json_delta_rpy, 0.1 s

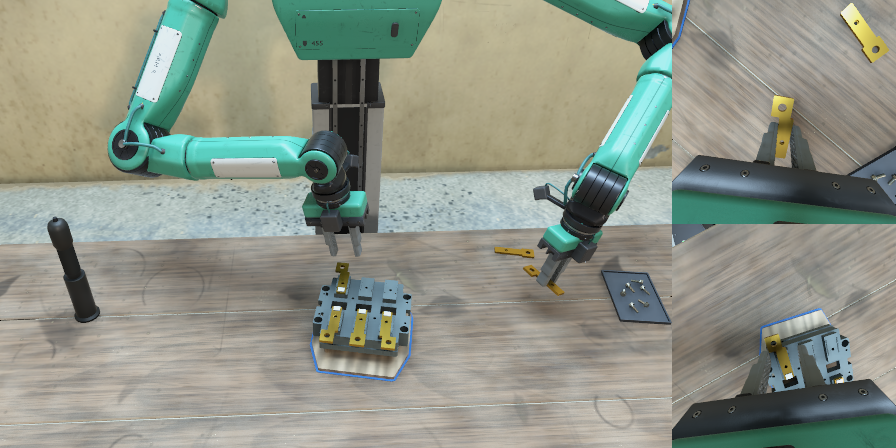R 385 -32 128, 0 19 -98, 29 94 18, 37. L 431 357 78, -1 -23 -97, -48 86 -20, 17. Camera 1298 -93 864, -80 4 -60, 5 100 0

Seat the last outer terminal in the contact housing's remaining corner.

{"right": {"position": {"x": 3.7, "y": 4.6, "z": 12.5}, "rotation": {"roll": 7.2, "pitch": 1.4, "yaw": -2.6}, "grip": 0.36}, "left": {"position": {"x": 2.7, "y": -19.3, "z": 14.5}, "rotation": {"roll": -6.7, "pitch": 0.9, "yaw": 1.5}, "grip": 0.00}}
